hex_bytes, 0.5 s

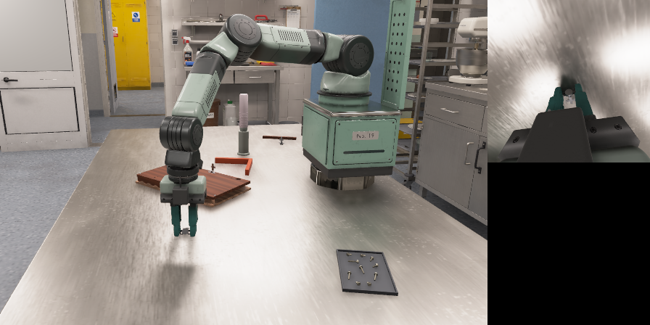R -131 429 891, 0 100 0, -100 0 5, 26. Camera 443, 0 29 96, 100 0 0

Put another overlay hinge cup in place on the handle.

7E17B7709800800800C67
